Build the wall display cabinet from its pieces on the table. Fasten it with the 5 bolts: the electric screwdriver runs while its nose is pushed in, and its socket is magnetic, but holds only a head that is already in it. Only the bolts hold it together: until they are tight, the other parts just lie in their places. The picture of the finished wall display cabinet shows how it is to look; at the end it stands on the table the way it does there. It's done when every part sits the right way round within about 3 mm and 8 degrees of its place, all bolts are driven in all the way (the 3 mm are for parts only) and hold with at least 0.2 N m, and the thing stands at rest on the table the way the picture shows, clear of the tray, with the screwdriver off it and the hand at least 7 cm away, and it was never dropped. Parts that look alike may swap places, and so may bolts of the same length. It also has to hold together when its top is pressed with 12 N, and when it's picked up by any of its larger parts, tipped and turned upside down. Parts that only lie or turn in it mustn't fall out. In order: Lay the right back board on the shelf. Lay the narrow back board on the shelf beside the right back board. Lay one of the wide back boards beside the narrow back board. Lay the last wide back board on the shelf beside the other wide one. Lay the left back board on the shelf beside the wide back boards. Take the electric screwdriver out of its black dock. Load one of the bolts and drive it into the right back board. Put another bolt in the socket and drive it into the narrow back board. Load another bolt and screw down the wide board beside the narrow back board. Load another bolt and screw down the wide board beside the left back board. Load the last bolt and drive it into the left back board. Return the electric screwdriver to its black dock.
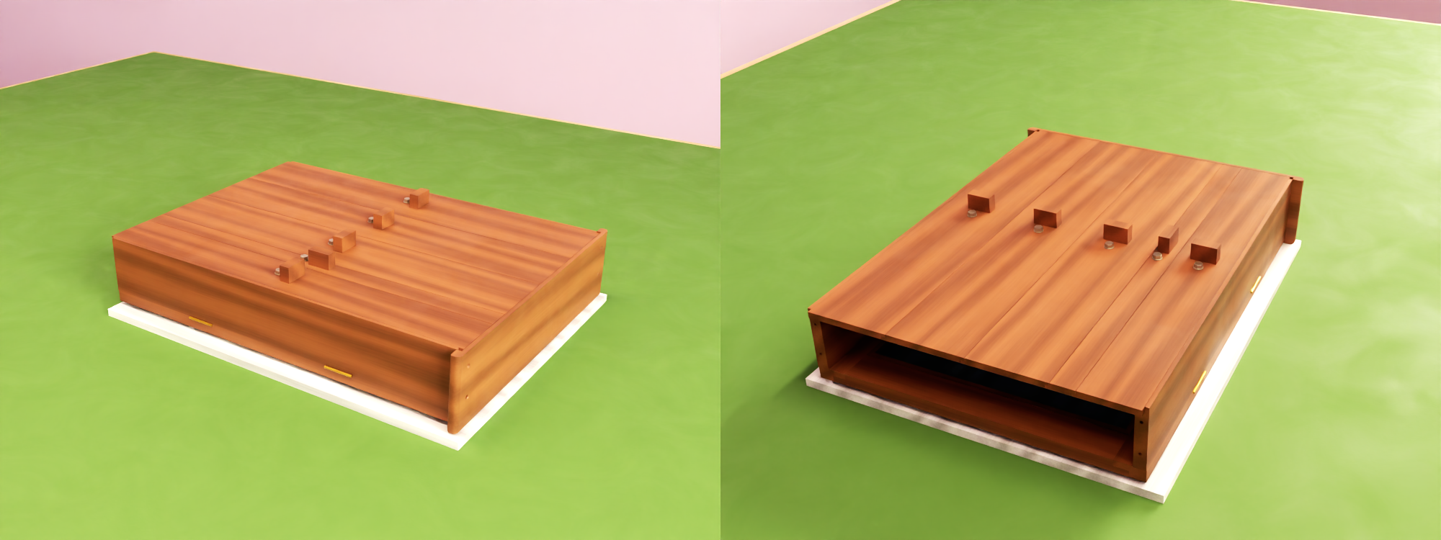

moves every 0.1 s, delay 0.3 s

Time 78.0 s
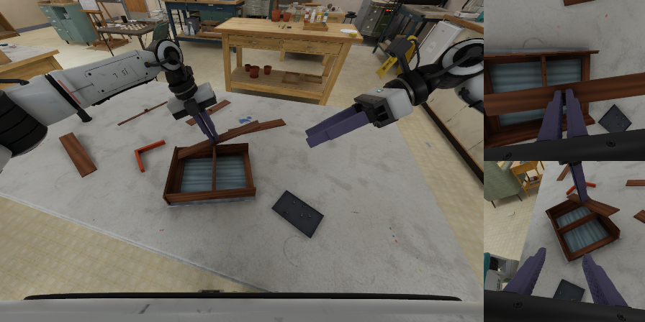C550 R543572327426567500533536587065e626548265 L474599357527596498595474519007e411537298 E500550

R524499495500500470500 L494515510501503507500
R520498496499499476500e487478516 L497512506501501504500
R514500497499499482500e491480510 L499510503e505504501
R509500498500500488500 L500506501
R505500499500500494500 L500504500
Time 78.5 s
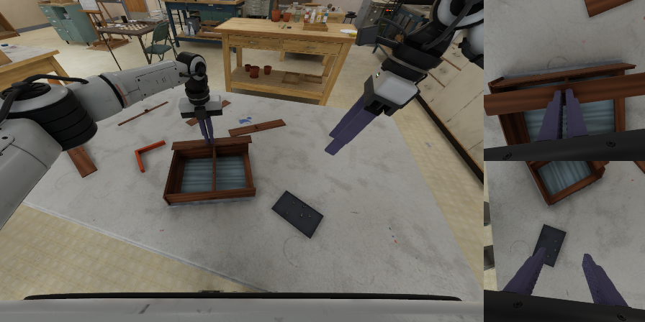C550 R558573324479598501549509587065e620537276 L467610366503600499599497510007e427539303 E500550

hold
hold
hold
hold
hold
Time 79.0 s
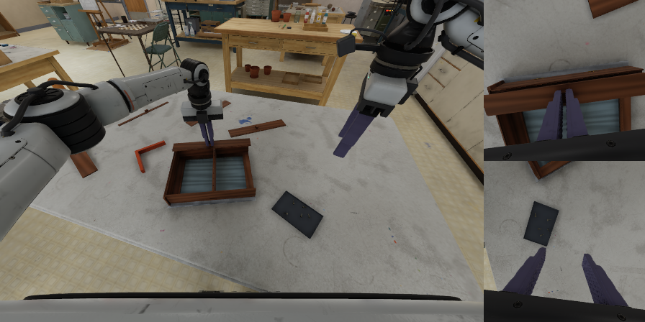C550 R562573323499600501549500587065e617531279 L466614367501600500600499510007e428541303 E500550

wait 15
L500501500
L500503499
L500507499500501501500
L499511499
L500512498
L500510499
L500508499
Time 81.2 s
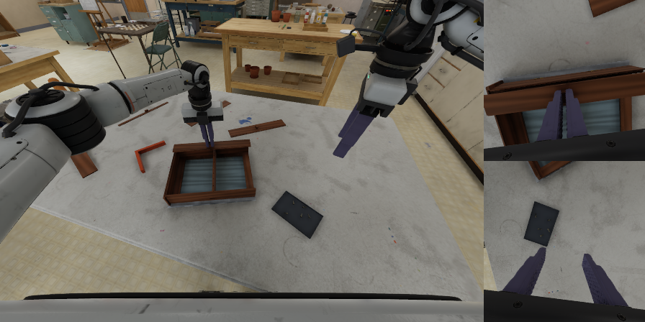C550 R562573323499600501549500587065e617532279 L466616367501600500600499509007e429541303 E500550

L500506499499500500500
L499504500
L499502502
L499501502
L499501502
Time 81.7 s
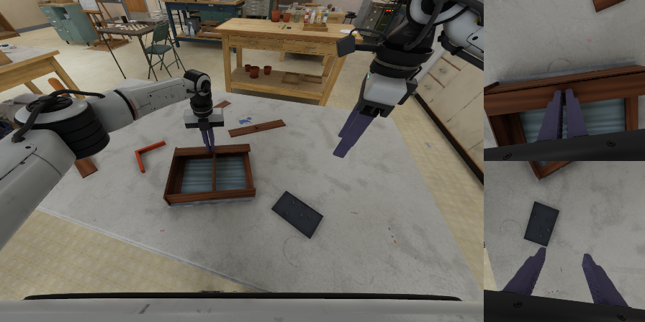C550 R562573323499600501549500587065e617532279 L466621366500600499600500509007e429544303 E500550

L499501501
L499502501
L500502500
hold
hold
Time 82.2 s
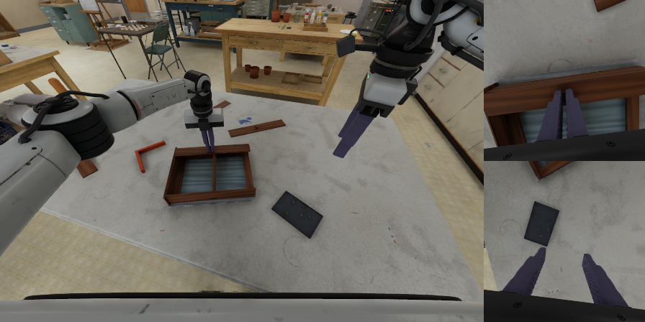C550 R562573323499600501549500587065e617532279 L466621367501600498600500509007e430544303 E500550

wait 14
L500501500500500500515
L500501500500500500512
hold
hold
hold
L500500501
hold
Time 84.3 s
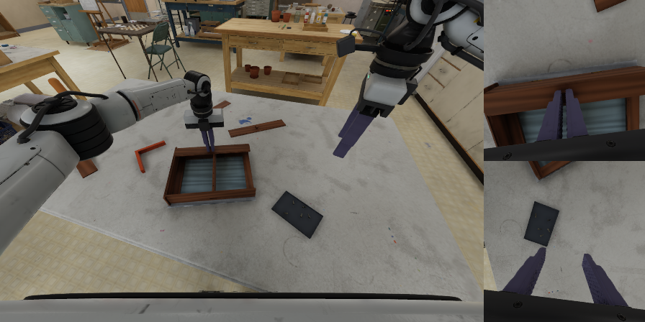C550 R562573323499600501549500587065e617532279 L466622367501600499600500509012e430544303 E500550

L500500500
hold
L500499500
L500498500
L500491500
L500483500
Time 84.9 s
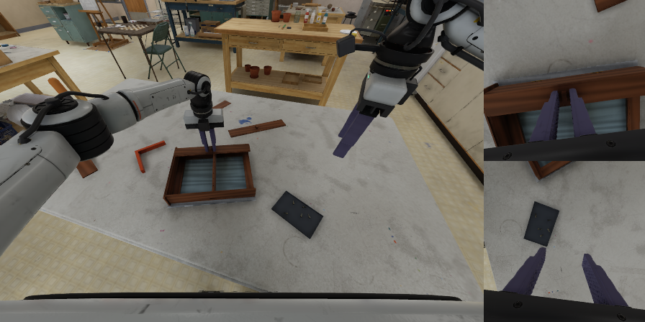C550 R562573323499600501549500587065e617532279 L466622367501600499600500509019e430544303 E500550

L501481500
L501484500
L501490500
L500496500
hold
